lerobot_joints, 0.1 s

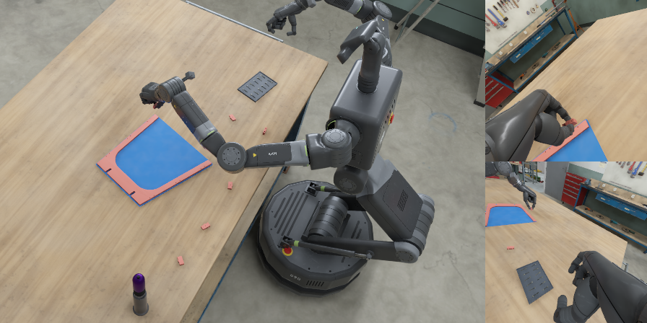R joints 65 75 -34 115 98 -73 23, 451 -278 195, -13 33 -93, 94 35 -1, 28, tips 16 17 107, 16 77 107, 6 43 74, -10 41 66, -21 39 59. L joints 83 30 -54 61 63 -66 7, 717 218 104, 1 -9 -100, -96 29 -4, 0, tips 16 -38 124, 17 -55 125, 7 -45 63, -10 -43 56, -22 -42 51. Torso joints 181. Base. Camera 12 1375 1631, 17 -57 -80, -89 -43 12
{"right_j1.pos": 64.9, "right_j2.pos": 75.1, "right_j3.pos": -34.2, "right_j4.pos": 114.8, "right_j5.pos": 98.3, "right_j6.pos": -72.6, "right_j7.pos": 22.7, "right_grip.pos": 30, "right_thumb_x.pos": 16.3, "right_thumb_y.pos": 16.7, "right_thumb_z.pos": 106.7, "right_index_x.pos": 16.1, "right_index_y.pos": 77.0, "right_index_z.pos": 107.5, "right_middle_x.pos": 6.0, "right_middle_y.pos": 43.3, "right_middle_z.pos": 73.9, "right_ring_x.pos": -9.7, "right_ring_y.pos": 40.5, "right_ring_z.pos": 65.7, "right_little_x.pos": -21.4, "right_little_y.pos": 38.9, "right_little_z.pos": 59.4, "left_j1.pos": 82.7, "left_j2.pos": 30.4, "left_j3.pos": -53.5, "left_j4.pos": 61.3, "left_j5.pos": 63.3, "left_j6.pos": -66.5, "left_j7.pos": 7.0, "left_grip.pos": 0, "left_thumb_x.pos": 15.6, "left_thumb_y.pos": -37.8, "left_thumb_z.pos": 123.9, "left_index_x.pos": 16.6, "left_index_y.pos": -55.4, "left_index_z.pos": 125.2, "left_middle_x.pos": 6.6, "left_middle_y.pos": -45.2, "left_middle_z.pos": 62.6, "left_ring_x.pos": -10.1, "left_ring_y.pos": -42.8, "left_ring_z.pos": 55.7, "left_little_x.pos": -21.9, "left_little_y.pos": -41.6, "left_little_z.pos": 50.9, "t1.pos": 181.2, "forward.pos": 0.0, "left.pos": 0.0, "turn_left.pos": 0.0}

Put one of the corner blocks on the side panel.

{"right_j1.pos": 64.4, "right_j2.pos": 75.8, "right_j3.pos": -34.1, "right_j4.pos": 115.0, "right_j5.pos": 98.3, "right_j6.pos": -71.9, "right_j7.pos": 22.3, "right_grip.pos": 30, "right_thumb_x.pos": 16.4, "right_thumb_y.pos": 16.8, "right_thumb_z.pos": 106.6, "right_index_x.pos": 16.2, "right_index_y.pos": 77.8, "right_index_z.pos": 107.6, "right_middle_x.pos": 6.0, "right_middle_y.pos": 43.1, "right_middle_z.pos": 73.7, "right_ring_x.pos": -9.7, "right_ring_y.pos": 40.3, "right_ring_z.pos": 65.9, "right_little_x.pos": -20.9, "right_little_y.pos": 39.3, "right_little_z.pos": 59.5, "left_j1.pos": 82.5, "left_j2.pos": 27.1, "left_j3.pos": -55.3, "left_j4.pos": 52.8, "left_j5.pos": 59.0, "left_j6.pos": -62.8, "left_j7.pos": 6.5, "left_grip.pos": 0, "left_thumb_x.pos": 16.8, "left_thumb_y.pos": -48.2, "left_thumb_z.pos": 120.2, "left_index_x.pos": 18.1, "left_index_y.pos": -45.1, "left_index_z.pos": 122.0, "left_middle_x.pos": 6.5, "left_middle_y.pos": -44.9, "left_middle_z.pos": 63.2, "left_ring_x.pos": -10.6, "left_ring_y.pos": -42.4, "left_ring_z.pos": 56.0, "left_little_x.pos": -21.5, "left_little_y.pos": -41.4, "left_little_z.pos": 51.5, "t1.pos": 181.2, "forward.pos": 0.0, "left.pos": 0.1, "turn_left.pos": 0.0}
